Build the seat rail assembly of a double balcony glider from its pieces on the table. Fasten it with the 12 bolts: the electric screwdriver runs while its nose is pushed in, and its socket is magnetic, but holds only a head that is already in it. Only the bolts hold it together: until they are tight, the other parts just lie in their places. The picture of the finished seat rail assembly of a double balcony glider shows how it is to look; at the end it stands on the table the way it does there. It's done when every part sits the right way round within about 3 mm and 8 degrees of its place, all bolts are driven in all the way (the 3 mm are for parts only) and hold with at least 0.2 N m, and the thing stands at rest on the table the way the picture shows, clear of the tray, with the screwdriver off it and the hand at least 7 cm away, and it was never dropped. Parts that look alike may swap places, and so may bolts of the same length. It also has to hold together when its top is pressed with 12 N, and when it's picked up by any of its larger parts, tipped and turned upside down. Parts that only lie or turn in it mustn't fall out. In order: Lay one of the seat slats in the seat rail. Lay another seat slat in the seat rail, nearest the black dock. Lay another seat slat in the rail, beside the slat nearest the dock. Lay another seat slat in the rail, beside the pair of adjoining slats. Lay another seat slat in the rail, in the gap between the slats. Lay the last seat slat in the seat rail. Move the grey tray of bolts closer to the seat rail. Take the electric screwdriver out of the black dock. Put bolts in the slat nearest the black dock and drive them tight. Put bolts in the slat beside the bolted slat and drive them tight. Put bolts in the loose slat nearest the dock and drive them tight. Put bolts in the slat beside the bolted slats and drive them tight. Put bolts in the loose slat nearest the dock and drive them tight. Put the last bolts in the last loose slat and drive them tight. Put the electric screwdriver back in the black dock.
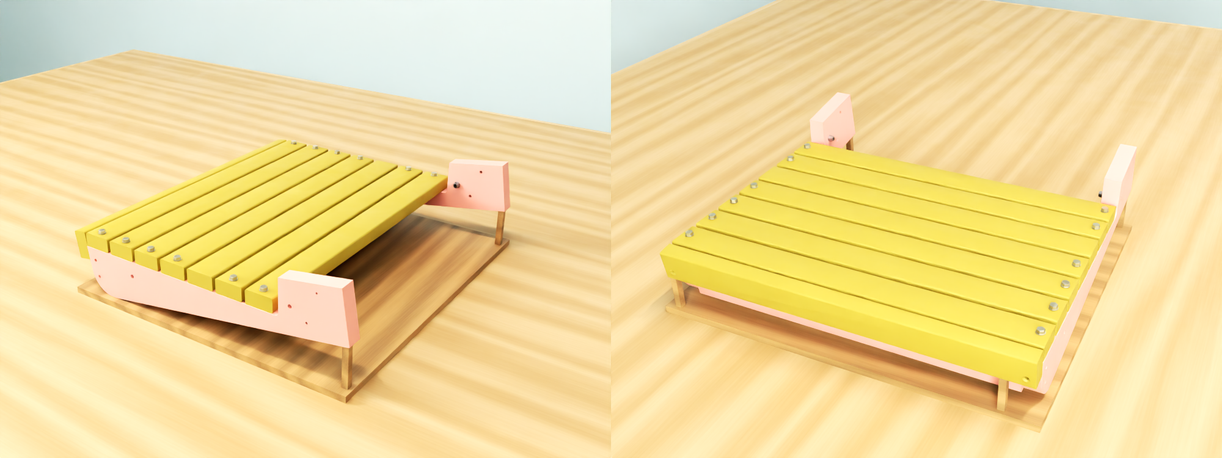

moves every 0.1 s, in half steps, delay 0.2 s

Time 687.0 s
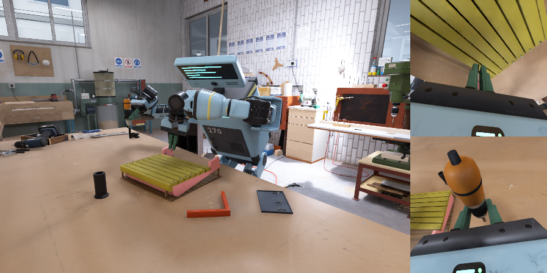C513 R398546552458557429414500551035e402549657 L459571500484596523402481510006e541529477

L438508545518478483500
L444510540517480485500
L453514535514482488500
L469518524509488492500
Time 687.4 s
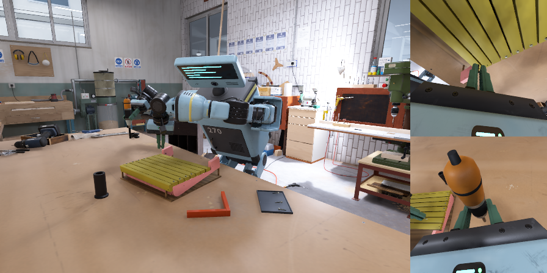C513 R398545552458557429414500551035e402549657 L445573511492594534401495492006e524531488

L483518512505494496500
L492514504
L497510500
L500508500
